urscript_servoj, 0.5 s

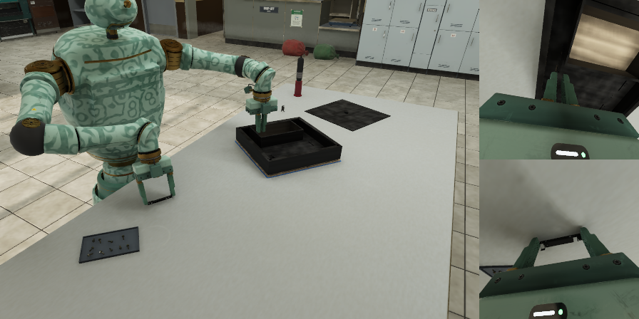R joints 92 34 -100 114 90 -98 130, 486 -131 778, 23 -7 -97, 27 96 0, 80. L joints 81 56 -64 99 122 -124 -122, 526 325 872, 0 0 -100, 42 91 0, 10. Torso joints 224. Base. Camera 1258 -586 1407, -59 64 -50, 73 68 0
servoj([1.5987, 0.5934, -1.7426, 1.9839, 1.5770, -1.7128, 2.2681]) # right
rq_move(70) # right
servoj([1.4142, 0.9746, -1.1113, 1.7365, 2.1343, -2.1668, -2.1259]) # left
rq_move(232) # left
set_torso([0.224])
set_base([0.000, 0.000, 0.0000])

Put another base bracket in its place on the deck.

servoj([1.5501, 0.5096, -1.9221, 2.1637, 1.1708, -2.0259, 2.7537]) # right
rq_move(93) # right
servoj([1.4135, 0.9744, -1.1110, 1.7372, 2.1326, -2.1660, -2.1261]) # left
set_base([0.000, 0.000, 0.0003])
